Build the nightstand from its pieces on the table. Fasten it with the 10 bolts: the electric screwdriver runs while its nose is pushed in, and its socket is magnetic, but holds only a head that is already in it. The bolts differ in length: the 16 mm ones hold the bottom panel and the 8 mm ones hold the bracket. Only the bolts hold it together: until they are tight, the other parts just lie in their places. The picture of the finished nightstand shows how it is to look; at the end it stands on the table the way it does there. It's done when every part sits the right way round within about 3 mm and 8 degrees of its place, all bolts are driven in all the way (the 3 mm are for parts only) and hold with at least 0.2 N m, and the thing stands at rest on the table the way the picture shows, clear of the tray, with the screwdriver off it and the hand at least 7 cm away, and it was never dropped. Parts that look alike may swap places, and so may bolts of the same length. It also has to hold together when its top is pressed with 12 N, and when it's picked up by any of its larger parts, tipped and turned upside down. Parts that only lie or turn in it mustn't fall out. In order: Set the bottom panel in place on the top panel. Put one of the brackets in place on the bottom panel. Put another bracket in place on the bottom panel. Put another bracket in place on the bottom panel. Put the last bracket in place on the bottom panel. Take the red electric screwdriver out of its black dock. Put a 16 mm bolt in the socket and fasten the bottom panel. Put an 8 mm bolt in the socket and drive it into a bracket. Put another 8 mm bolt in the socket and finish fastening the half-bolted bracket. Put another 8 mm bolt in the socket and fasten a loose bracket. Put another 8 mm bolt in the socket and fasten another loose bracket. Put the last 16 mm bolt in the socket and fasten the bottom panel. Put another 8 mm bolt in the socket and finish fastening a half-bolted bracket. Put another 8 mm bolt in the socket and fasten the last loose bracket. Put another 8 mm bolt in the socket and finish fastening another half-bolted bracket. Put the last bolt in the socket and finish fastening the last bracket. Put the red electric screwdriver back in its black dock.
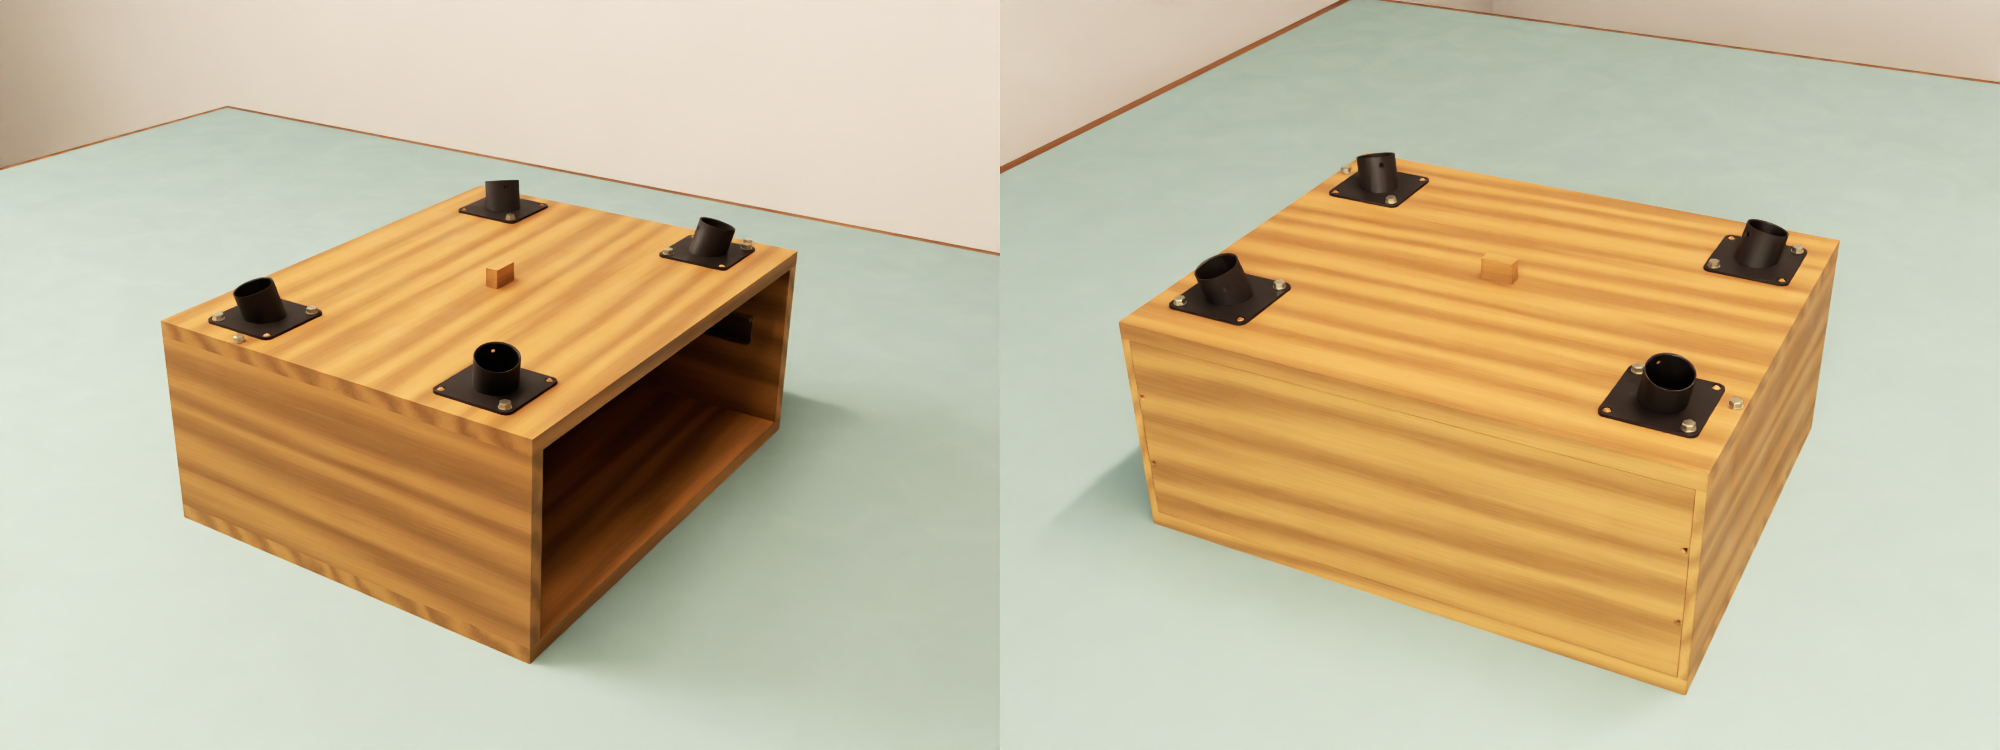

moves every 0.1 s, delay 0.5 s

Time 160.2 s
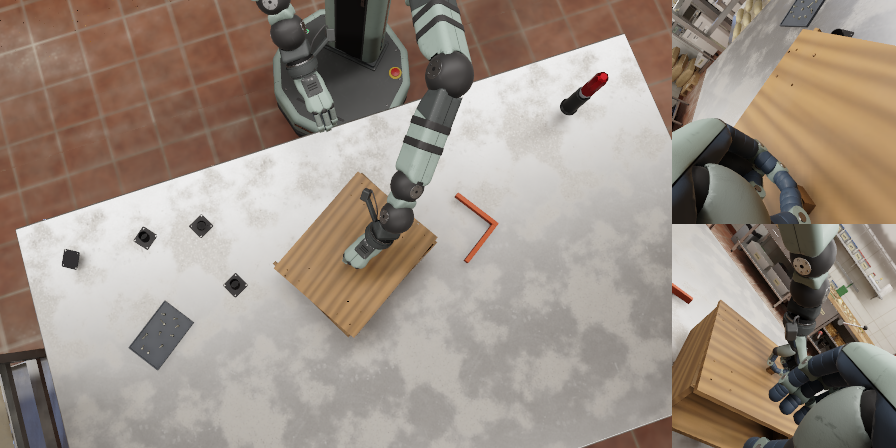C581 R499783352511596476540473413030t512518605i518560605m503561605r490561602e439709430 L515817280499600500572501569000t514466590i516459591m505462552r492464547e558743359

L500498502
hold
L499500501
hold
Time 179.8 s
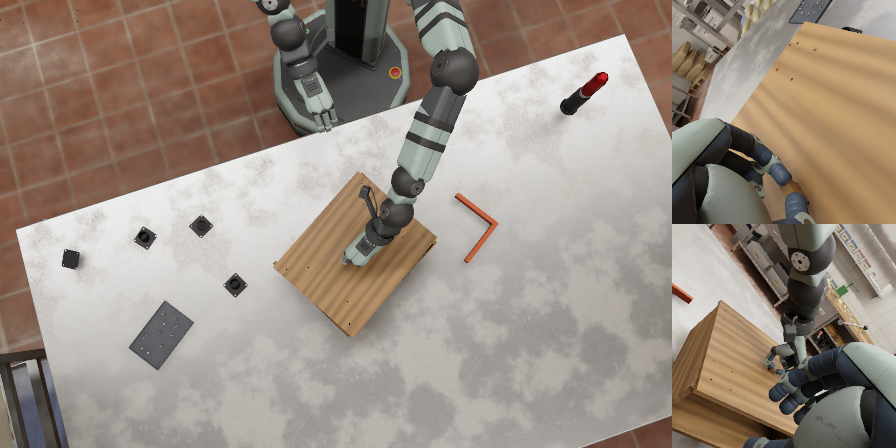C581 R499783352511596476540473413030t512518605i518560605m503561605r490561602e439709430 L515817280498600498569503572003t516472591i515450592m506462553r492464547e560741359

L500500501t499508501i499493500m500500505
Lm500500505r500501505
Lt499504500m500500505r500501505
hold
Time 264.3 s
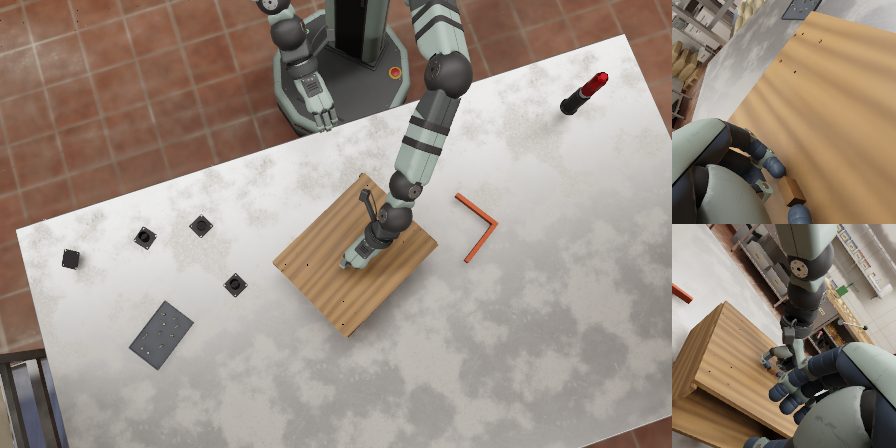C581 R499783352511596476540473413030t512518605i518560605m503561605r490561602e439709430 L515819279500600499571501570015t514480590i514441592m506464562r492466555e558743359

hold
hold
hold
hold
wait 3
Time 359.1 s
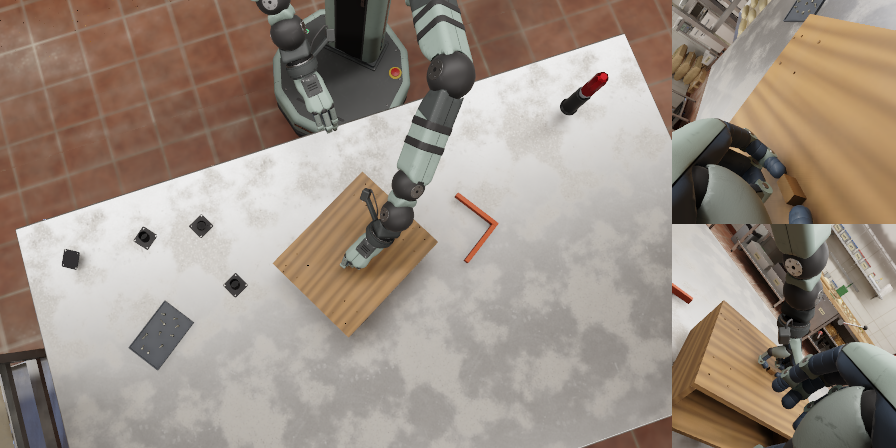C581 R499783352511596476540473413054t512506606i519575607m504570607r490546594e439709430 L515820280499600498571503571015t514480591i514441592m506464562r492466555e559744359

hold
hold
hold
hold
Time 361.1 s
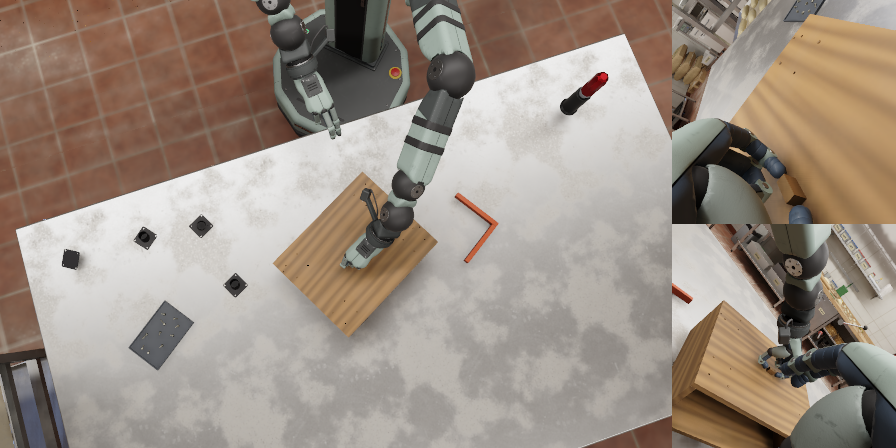C581 R499783352511596476540473413081t513489603i520589604m505589605r492533555e439709430 L515820280499600498571503571015t514480591i514441592m506464562r492466555e559744359

R452518506504509497500t500508502i500494501m500495500 L497474511e506486506
R451519507504509497500t500522503i499488502m500488500r500500498 L494473519
R452520507504509497500t500526502i499486501m500487500 L490476528500499500500
R451520506504509496500t501536497i499481500m500482498r500500497 L487479537
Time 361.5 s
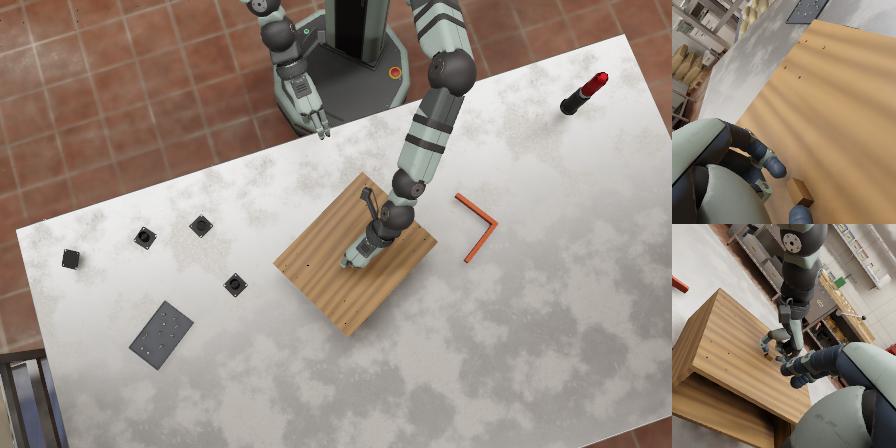C581 R491786352512597477536474410081t513491604i520587605m505588605r492533555e435710430 L515817280498600498571503571015t514480591i514441592m506464562r492466555e559742359

R450520505504508496500t501528494i499485499m500486498 L485482543501499499500
R451520505504508497500t502525489i499486497m499484496r500500498 L483483545501499499500
R451518505504509497500t499489500i501496499m500494501r500500503 L482483545501499499500
R451518505504509497500t498479503i501503500m500501502e474518511 L483483546501499500500
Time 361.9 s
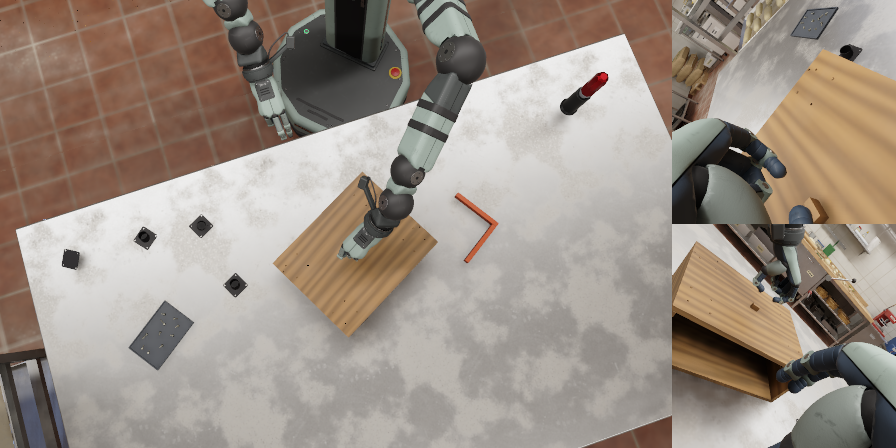C581 R471794355514597481523478405062t513504607i520578607m505579605r492533555e423714434 L513806285498600497571503571015t514481591i514441592m506464562r492466555e562735362

R451519505504509497500t498480505i501504501m500502503 L483483545501499500500
R452520506503509497500t499487501i501505500m500504501 L485485539501499499500
R452520506503509497500t500497500i500501500m500500501 L488488533
R451519506504509497500t500495500i500503500m500503500 L492491524500499500500e500494506
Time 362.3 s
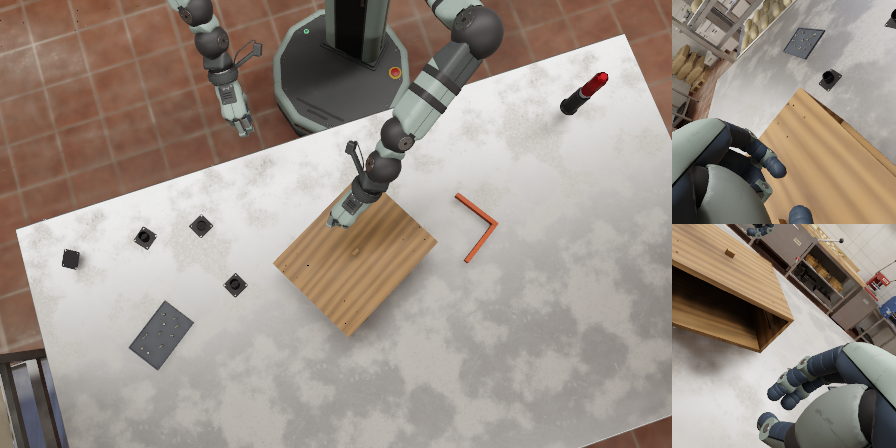C581 R450803357517597485510483402008t514539600i518558605m505560603r492533552e411719438 L507799303499600498569502572015t514481591i514441592m506464562r492466555e567724370

R452518505504508497500t500499500i500501500m501500500 L495494515
R452519505504508497500t500497500i500502500m500503500 L498497507
R453519505504509496500t500501500i500499500m500500499
R456517505503508497500i500499500
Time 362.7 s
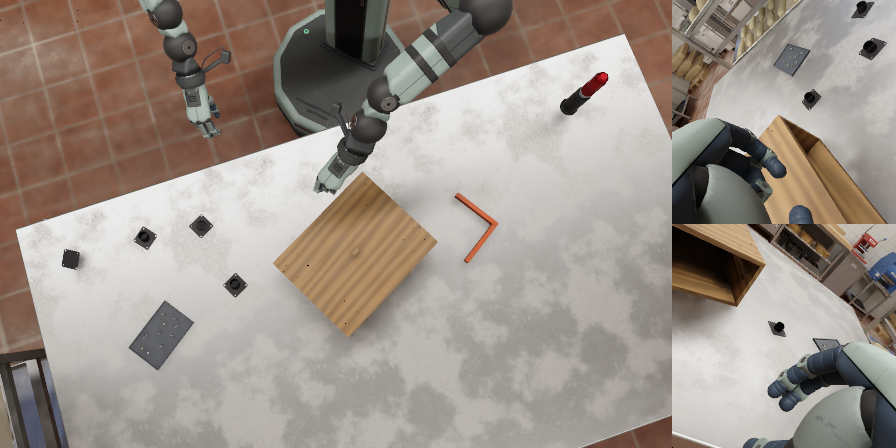C581 R432810358520597488498488401032t512518605i520562606m505562605r492533555e401726443 L501793319500600499568501573015t514481591i514441592m506464562r492466555e569716377

R464514504503507498500m500499500
R475509503502505499500t501505500i500498500m500498500r500500499
R485505503501503499500t500501500i500499500m500499501r500501500
R494502502m500499500
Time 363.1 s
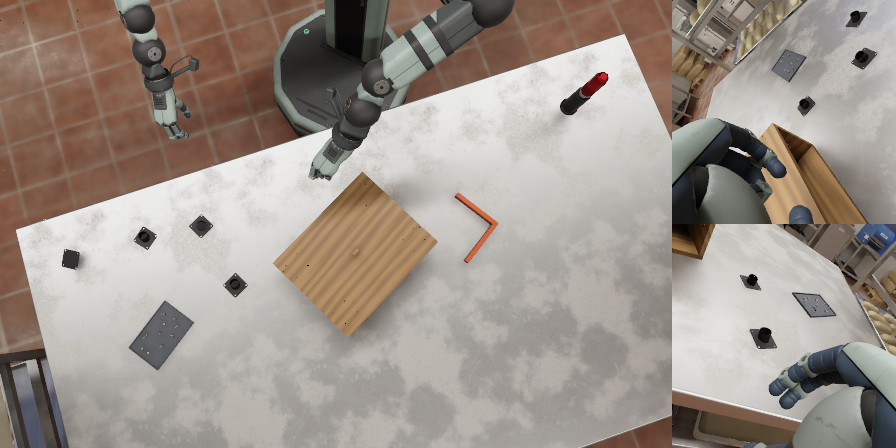C581 R409820361524597491483495402038t512514604i520565605m505565606r492533556e394733448 L498791326500600499567501574015t514481591i514441592m506464562r492466555e570713379

hold
Rt500499500
Rr500499500
hold
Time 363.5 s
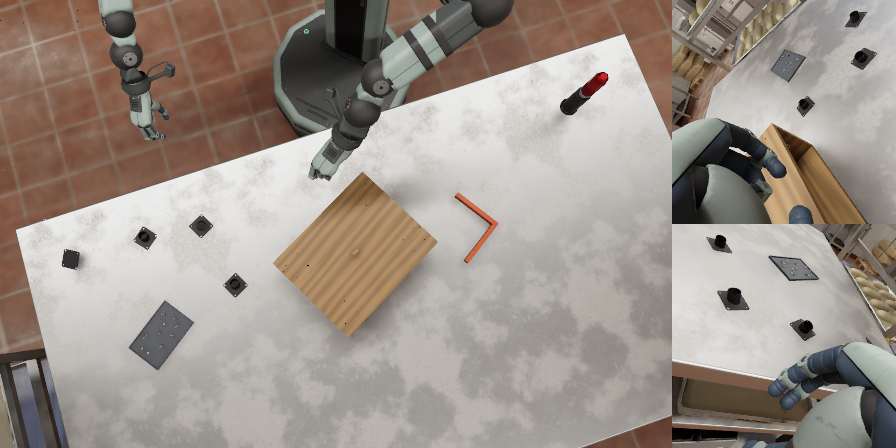C581 R395825362527596492474500403034t513517605i520563605m505563605r492533555e391738449 L498791326500600499567501574015t514481591i514441592m506464562r492466555e570713379

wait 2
B501500501
B508499508
B519499519
B531499531
B540499540
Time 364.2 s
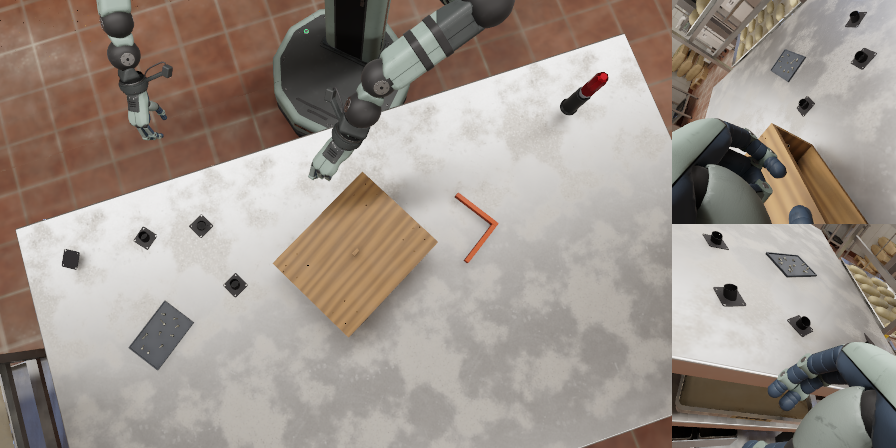C581 R394826363527596492474500404034t512516605i520563605m505563605r492533555e391739449 L498791326500600499567501574015t514481591i514441592m506464562r492466555e570713379

B545498546
B547498547
L502498504500500500500 B546499546
B541499541
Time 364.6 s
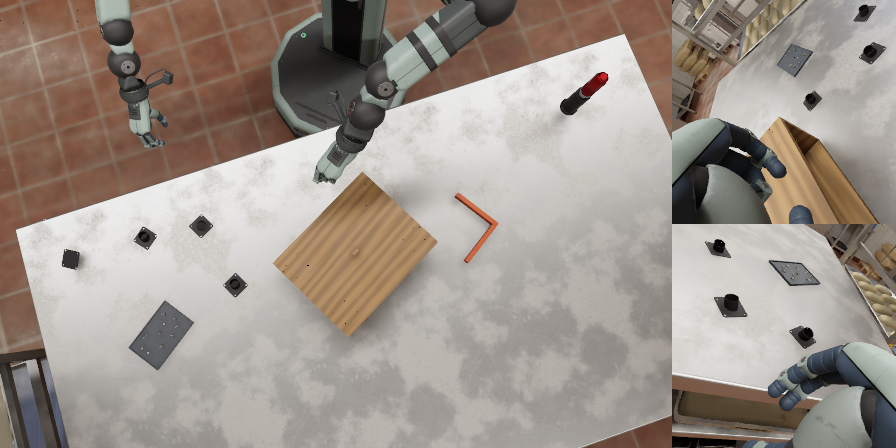C581 R395825355527596493477499403034t512516605i520563605m505563605r492533555e390739442 L501790322500600498565501576015t514481591i514441592m506464562r492466555e570713377

B533499534
B522499523
B511500511
R500497504
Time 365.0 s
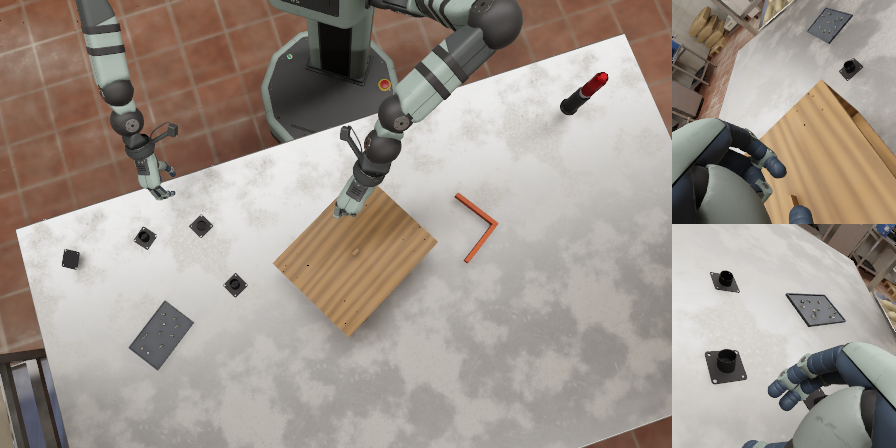C581 R403826322528596497491500400034t512516605i520563605m505563605r492533555e386739411 L512791303500600499554500584015t514481591i514441592m506464562r492466555e573713370

hold
hold
hold
hold
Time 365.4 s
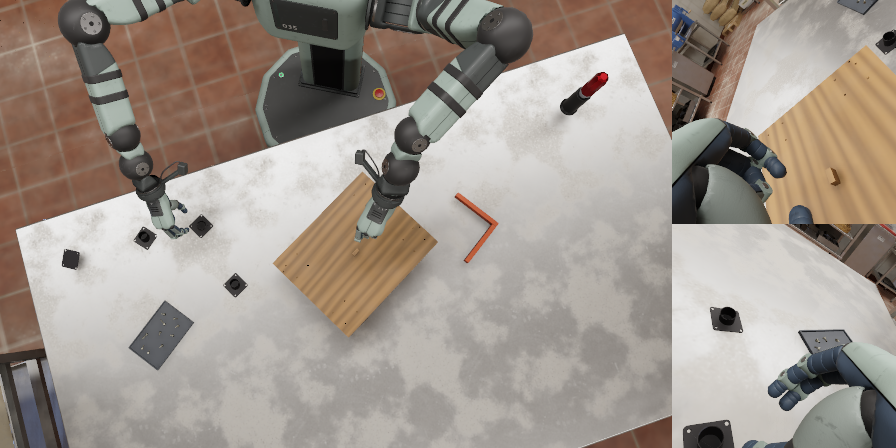C581 R411826301528596500500500400034t512516605i520563605m505563605r492533555e385739386 L521791293500600500546500589015t514481591i514441592m506464562r492466555e576713364

hold
hold
hold
hold
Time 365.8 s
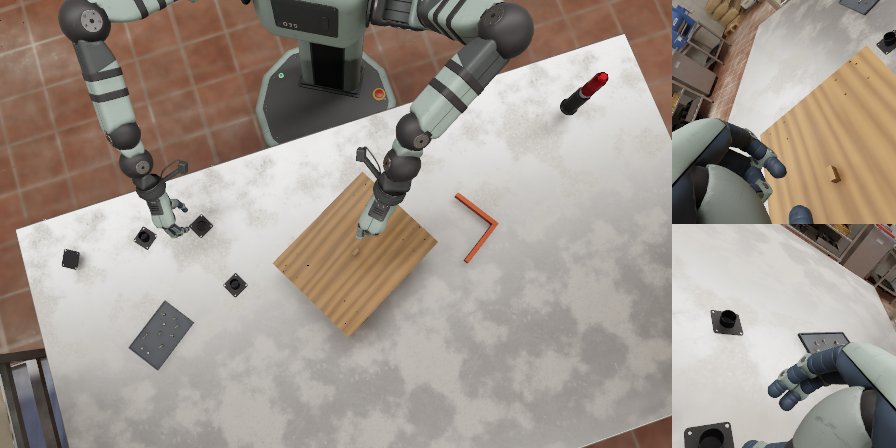C581 R411825302528596499499499400034t512516605i520563605m505563605r492533555e385739385 L521791294500600499546501589015t514481591i514441592m506464562r492466555e576713364

hold
hold
hold
hold
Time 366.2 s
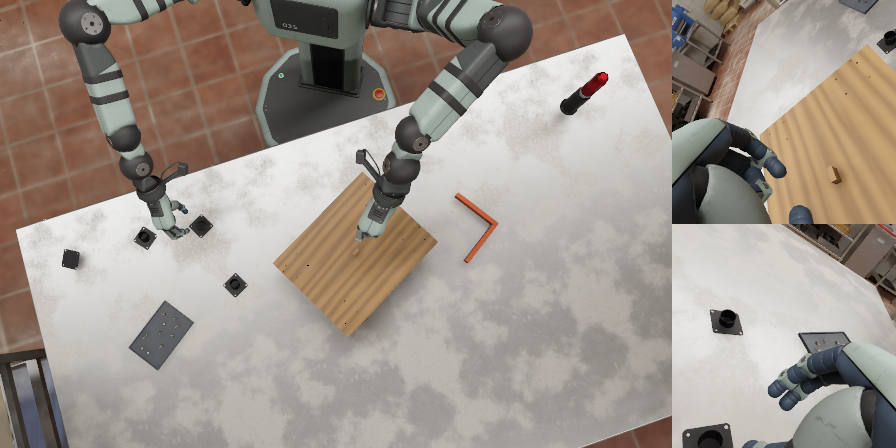C581 R411826302528596500500500400034t512516605i520563605m505563605r492533555e385739385 L521791293501600499546500589015t514481591i514441592m506464562r492466555e576713363

hold
hold
hold
hold
hold
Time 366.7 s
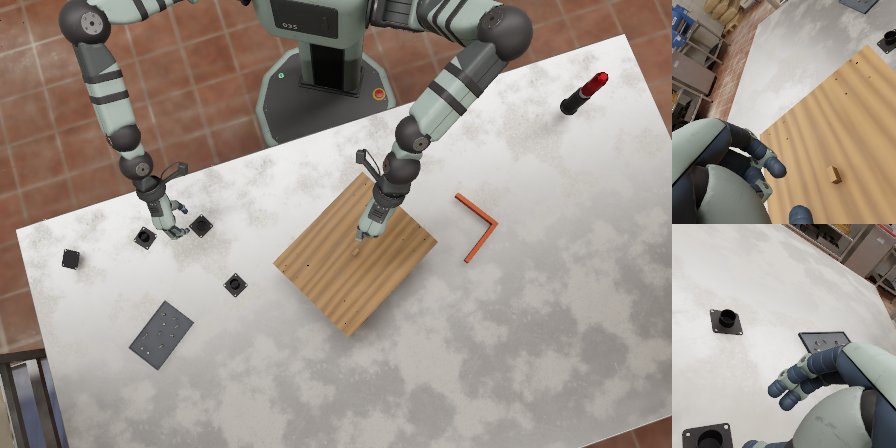C581 R411826302528596500500500400034t512516605i520563605m505563605r492533555e385739385 L521791293501600499546500589015t514481591i514441592m506464562r492466555e576713363

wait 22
R501500501500500501500
R502501501500500503500
R505503502499500507500
R508506502499500512500
R511509502499500515500
R512510501499500517500
R512511502499500519500
R512512502499500519500
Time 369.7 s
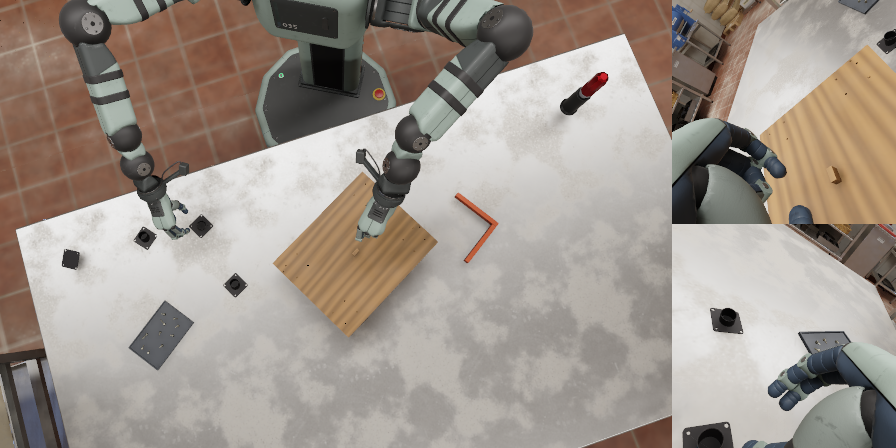C581 R411826302526597500499500400034t512516605i520563605m505563605r492533555e386739384 L521791293501600499546500589015t514481591i514441592m506464562r492466555e576713363

R512511502499500518500
R511510501499500516500
R508507501499500512500
R505505501500500508500
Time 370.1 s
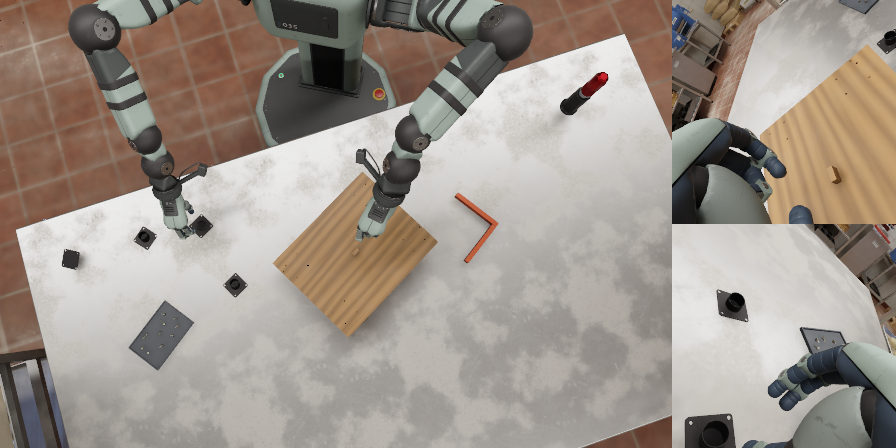C581 R414830302506600498500498400034t512516605i520563605m505563605r492533555e393735378 L521791293501600499546500589015t514481591i514441592m506464562r492466555e576713363

R502503502500500504500
hold
hold
R500499501
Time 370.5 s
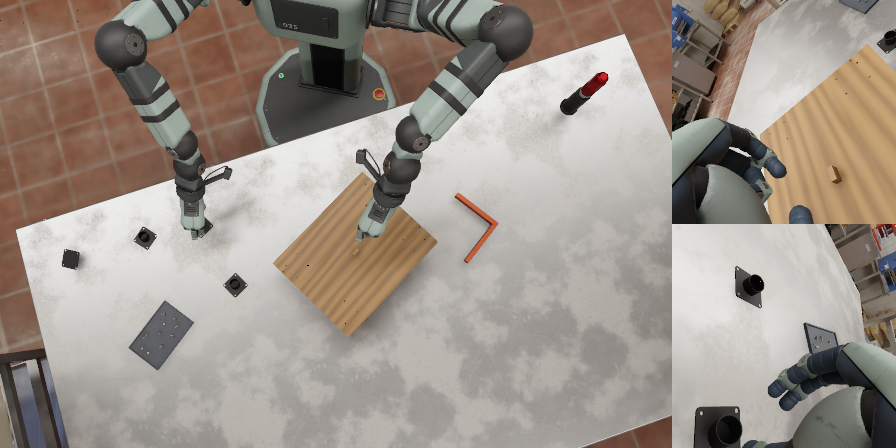C581 R418835303480598497500497400034t512516605i520563605m505563605r492533555e406734369 L521791293500600499546500589015t514481591i514441592m506464562r492466555e576713363

hold
hold
hold
hold
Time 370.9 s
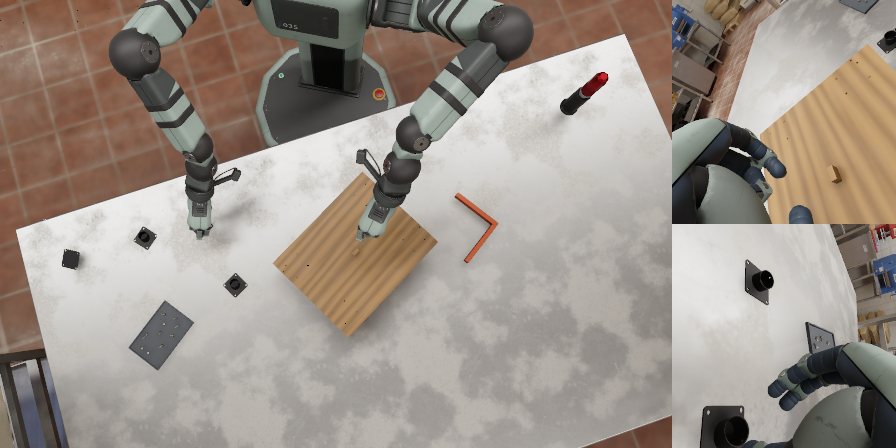C581 R419837303472596497501497400034t512516605i520563605m505563605r492533555e411735367 L521791293500600499546500589015t514481591i514441592m506464562r492466555e576713363

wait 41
R499500501
R498503501
R497507501501500500500
R496512501502500500500
R495515500502500500500
R495515500
R496513501
R497510501500500500500
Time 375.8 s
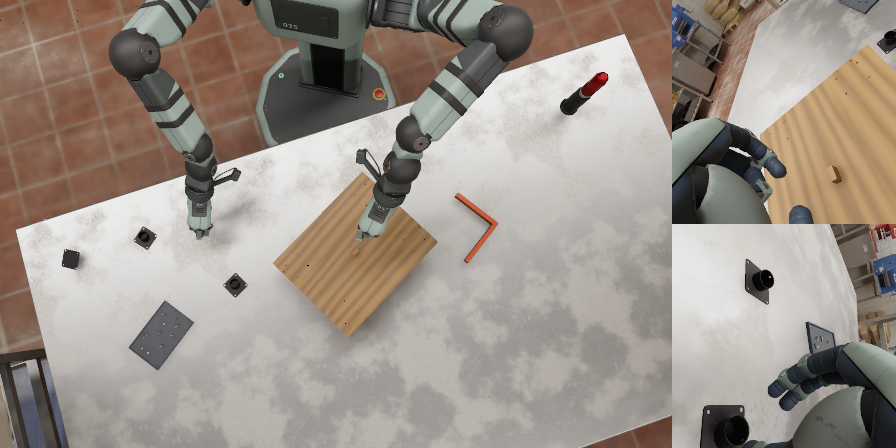C581 R419837303472596497501497400034t512516605i520563605m505563605r492533555e411736367 L521791293500600499546500589015t514481591i514441592m506464562r492466555e576713363

R497509502
R497506501
R498503501
R499501501
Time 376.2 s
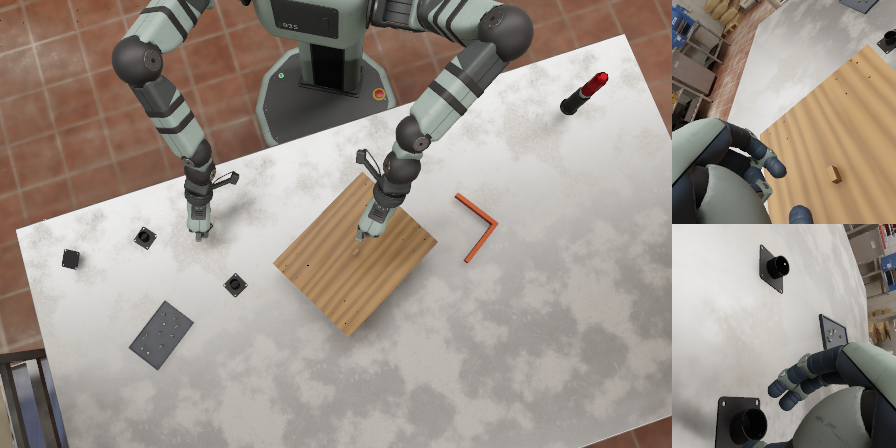C581 R417843302472596500501500400034t512516605i520563605m505563605r492533555e411740365 L521791293500600499546500589015t514481591i514441592m506464562r492466555e576713363

hold
hold
hold
hold
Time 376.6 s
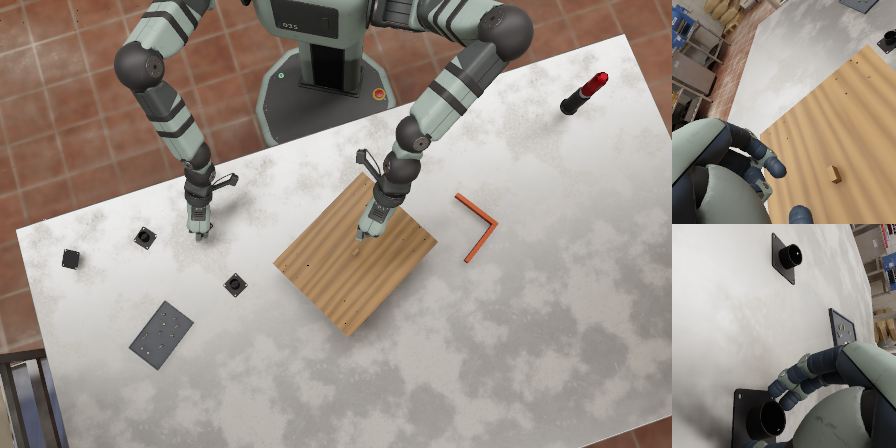C581 R416847302472596500501500400034t512516605i520563605m505563605r492533555e411743364 L521791293500600499546500589015t514481591i514441592m506464562r492466555e576713363

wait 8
Rt500503500i500497500m500497500
Rt500506500i500493500m500494500
Rt500510500i500495500m500491500
Rt500505500i500494500m500495500
Rt500505500i500495500m500495500
Rt500501499i500498499m500500499
Rt501506498i500498499m500498499r500501498
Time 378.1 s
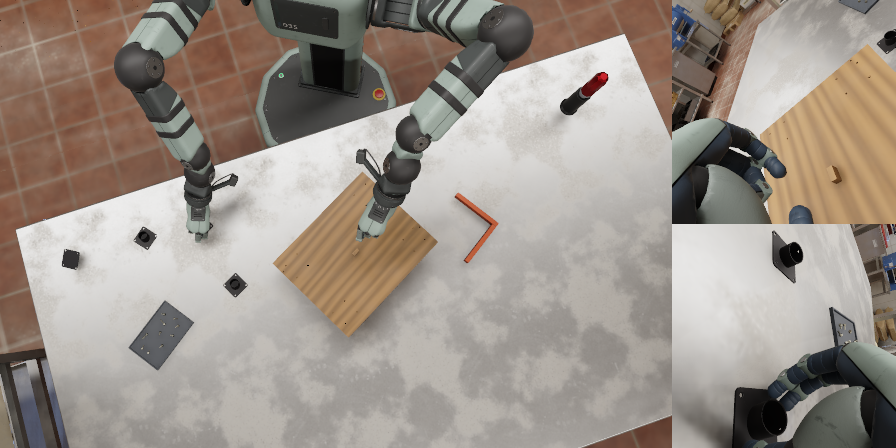C581 R416847302472596500501500400032t513517605i520561605m505562605r492533555e411743364 L521791293500600499546500589015t514481591i514441592m506464562r492466555e576713363

Rt501507498i499498499m500498499r500500497
Rt501508498i499497499m500497499
Rt500506499i499496499r500500498
Rr500500498
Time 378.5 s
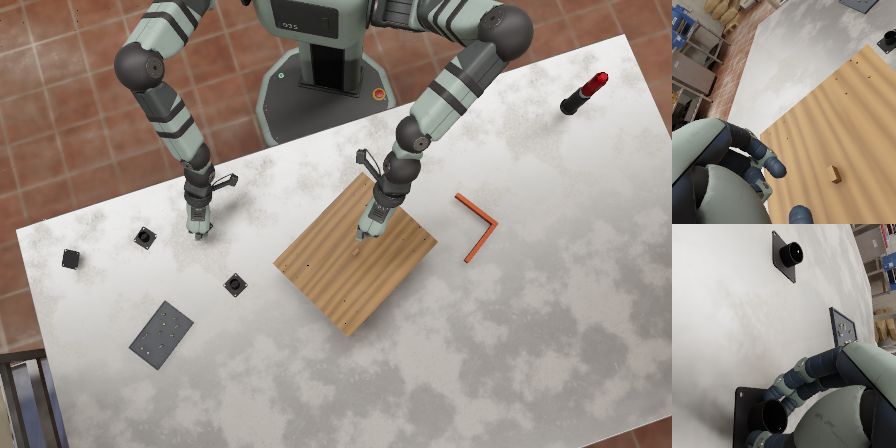C581 R416847302472596500501500400020t512523605i520555606m505555605r492533555e411743364 L521791293500600499546500589015t514481591i514441592m506464562r492466555e576713363

Rm500497499r500500498
Rr500500498
Rr500500498
Rr500501498
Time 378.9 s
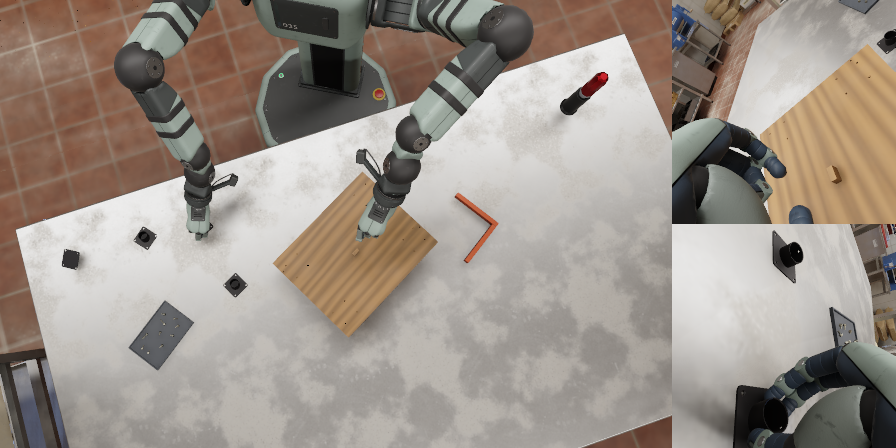C581 R416848302472596500501500400018t513524604i520556605m505555605r492534553e411743364 L521791293500600499546500589015t514481591i514441592m506464562r492466555e576713363

hold
Rr500501499
Rr500501499
hold
Rr500501499
hold
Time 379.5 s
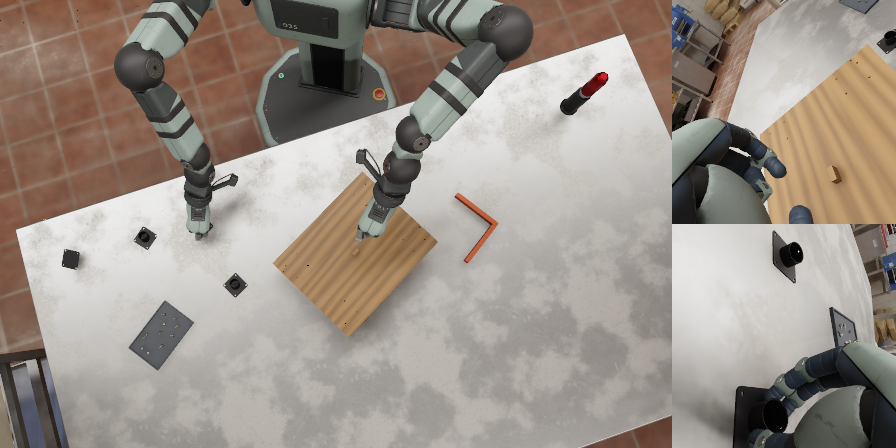C581 R416848302472596500501500400018t512524604i519556605m505554605r492535549e411743364 L521791293500600499546500589015t514481591i514441592m506464562r492466555e576713363

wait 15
Rm500497499
hold
hold
hold
hold
hold
hold
hold
R500499501 L503499502
R500497501 L508499504500498500500
R501493501 L517499506500496500500
R501488502 L528499509500494500500
R501480502 L538499512500492500500
R502472502500499500500e496483509 L545500514500490500500
R505464502500496500500 L549500514500489500500
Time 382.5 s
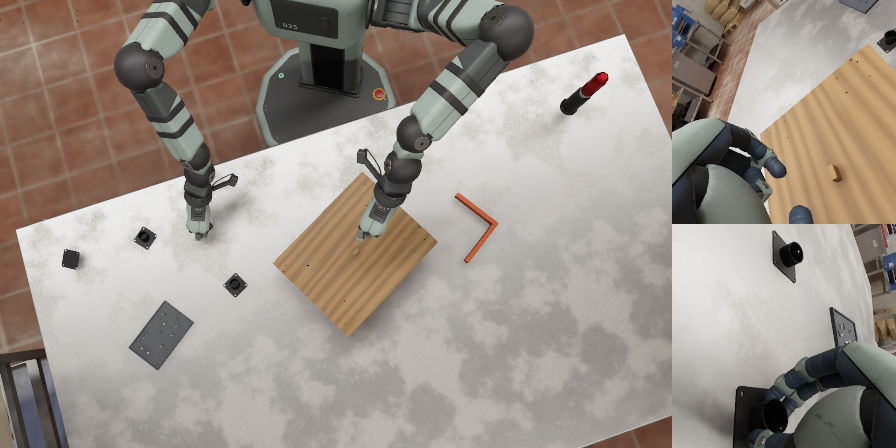C581 R416848302472596500501500400018t512524604i519556605m505554605r491536548e411743364 L522791294500600499546500589015t514481591i514441592m506464562r492466555e576713364

R508459502500493500500 L550499514500489500500
R510457502500492500500i500497499 L547499513500490500500e539533518
R512460503500491500500 L541499512500491499500e544557509
R513461502500490500500 L540500511500492499500
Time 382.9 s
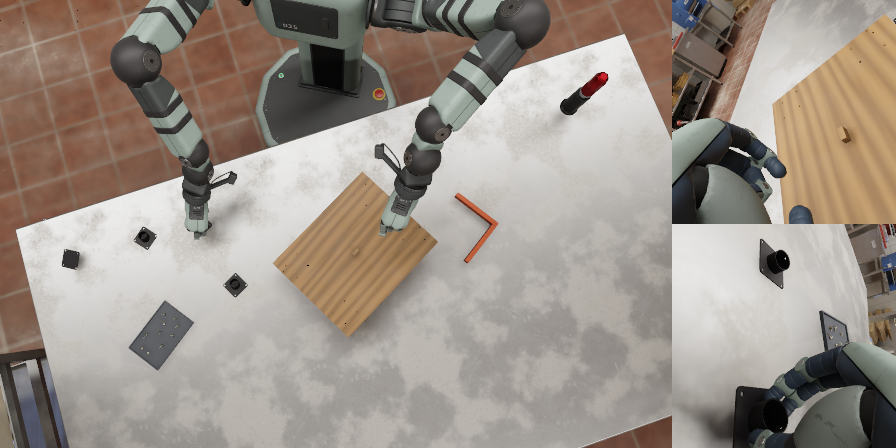C581 R416841303472596500501500400018t512524604i519556605m505554605r491536548e410739365 L535791297500600499537500593015t514481591i514441592m506464562r492466555e584714369

R516462503501489500500 L539500510500492499500
R521462504500487500500t501507498i500496500 L536498510500492499500
R528470506500485500500 L528498509500493499500
R534480507500483500500m500496499 L518498506500496499500
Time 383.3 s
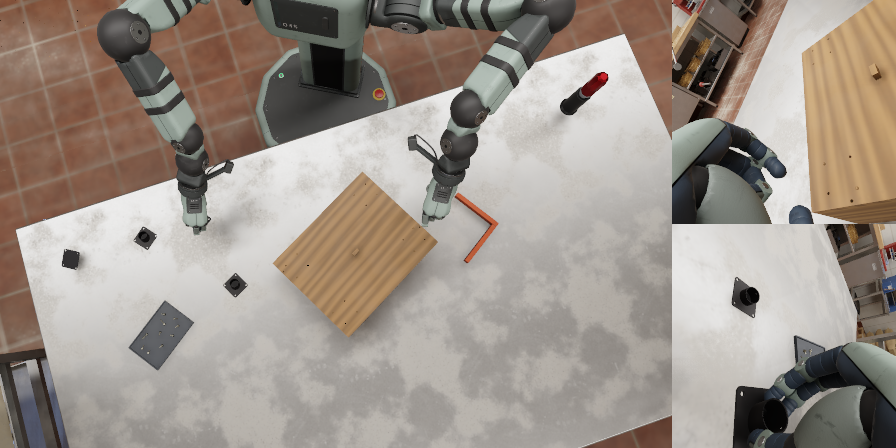C581 R420824303472596497511500401018t512524604i520555605m505554605r491536548e409728372 L556791302500600499522501598015t514481591i514441592m506464562r492466555e599723380

R541490507500481499500i499496499 L509499503501498499500
R545496507500480499500e507499495
R548499508500480500500
R549500509500480500500
